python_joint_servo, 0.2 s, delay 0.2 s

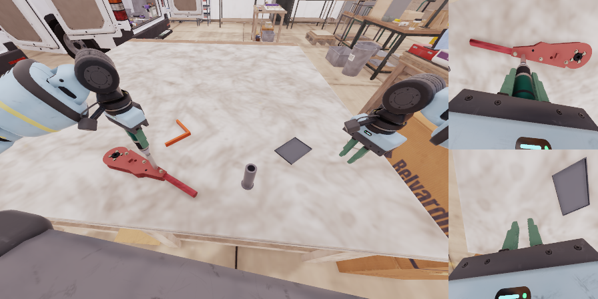R joints 124 52 -96 92 94 -88 98, 553 -319 153, 0 1 -100, 85 53 0, 19. L joints 102 60 -62 110 87 -105 26, 475 328 184, 0 0 -100, 36 93 0, 30. Torso joints 381. Base. Head 10 49. Camera 200 13 520, 65 11 -76, 17 -98 0
right.servo_j([2.172, 0.899, -1.683, 1.598, 1.635, -1.533, 1.709])
right.gripper.move(0.019)
left.servo_j([1.781, 1.049, -1.077, 1.924, 1.514, -1.841, 0.461])
left.gripper.move(0.030)
torso.move(0.381)
base.move(0.000, 0.000, 0.000)
head.move(0.173, 0.857)

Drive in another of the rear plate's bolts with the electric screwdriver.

right.servo_j([2.172, 0.898, -1.683, 1.596, 1.636, -1.534, 1.708])
left.servo_j([1.770, 1.051, -1.083, 1.926, 1.504, -1.830, 0.460])
left.gripper.move(0.000)
